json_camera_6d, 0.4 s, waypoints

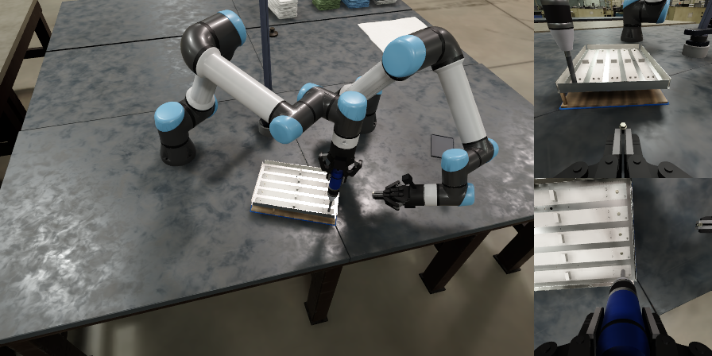R 224 -7 1147, -1 68 74, 96 20 -18, 38. L 410 63 1300, -91 3 42, 27 -72 64, 2. Camera 1076, 0 -67 -74
{"right": {"position": [0.224, -0.007, 1.147], "rotation": [0.269, -0.709, 0.652, 0.963, 0.204, -0.176], "gripper": 0.038}, "left": {"position": [0.410, 0.063, 1.300], "rotation": [-0.316, -0.696, -0.645, 0.271, -0.717, 0.642], "gripper": 0.002}}

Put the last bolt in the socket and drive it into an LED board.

{"right": {"position": [0.224, -0.005, 1.149], "rotation": [0.270, -0.709, 0.652, 0.963, 0.202, -0.179], "gripper": 0.000}, "left": {"position": [0.403, 0.070, 1.297], "rotation": [-0.291, -0.701, -0.651, 0.265, -0.713, 0.649], "gripper": 0.000}}
